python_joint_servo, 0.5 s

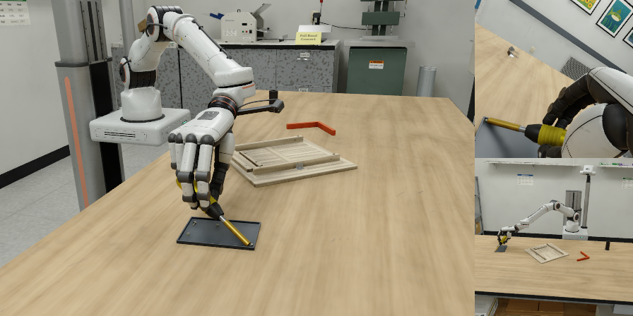R joints 42 54 58 -83 55 85, 593 -693 829, 2 -38 -92, -15 -92 37, 25, tips 21 43 176, 33 90 177, 9 89 177, -14 61 80, -31 59 72. Torso joints 380. Base. Camera 857 -1341 1167, -28 90 -34, 96 29 -1
arm.servo_j([0.730, 0.951, 1.021, -1.449, 0.964, 1.475])
arm.gripper.move(0.025)
arm.move_thumb(0.021, 0.043, 0.176)
arm.move_index(0.033, 0.090, 0.177)
arm.move_middle(0.009, 0.089, 0.177)
arm.move_ring(-0.014, 0.061, 0.080)
arm.move_little(-0.031, 0.059, 0.072)
torso.move(0.380)
base.move(0.000, 0.000, 0.000)

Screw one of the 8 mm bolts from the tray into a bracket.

arm.servo_j([0.733, 0.904, 1.083, -1.460, 0.955, 1.495])
arm.gripper.move(0.011)
arm.move_thumb(0.023, 0.066, 0.169)
arm.move_index(0.032, 0.080, 0.175)
arm.move_middle(0.009, 0.079, 0.173)
arm.move_ring(-0.015, 0.062, 0.080)
arm.move_little(-0.030, 0.059, 0.073)
